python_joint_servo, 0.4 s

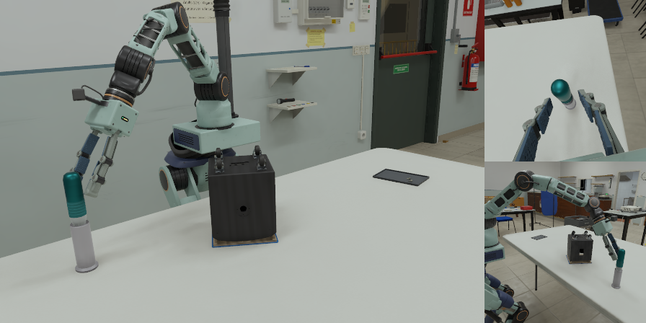R joints 56 47 15 67 139 -42 -128, 487 -608 944, 14 -55 -83, -97 -26 0, 60. Torso joints 280. Base. Camera 1351 -810 1216, -79 55 -28, 59 81 -5
arm.servo_j([0.973, 0.813, 0.262, 1.175, 2.434, -0.726, -2.239])
arm.gripper.move(0.060)
torso.move(0.280)
base.move(0.000, 0.000, 0.000)

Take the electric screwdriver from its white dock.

arm.servo_j([0.978, 0.898, 0.261, 1.103, 2.416, -0.708, -2.244])
